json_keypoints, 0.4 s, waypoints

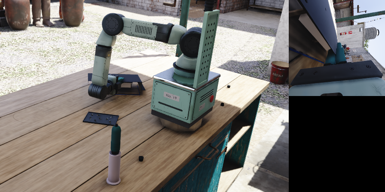R 408 -53 838, 16 -99 -6, 4 -6 100, 5. Camera -594 1245 1478, 50 -77 -40, -82 -57 8
{"arm": {"points": [389.3, 65.3, 845.3, 407.5, -52.3, 825.3, 408.5, -53.7, 850.7]}}

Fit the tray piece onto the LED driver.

{"arm": {"points": [390.5, 65.6, 840.0, 407.7, -52.5, 823.8, 408.5, -53.5, 844.0]}}
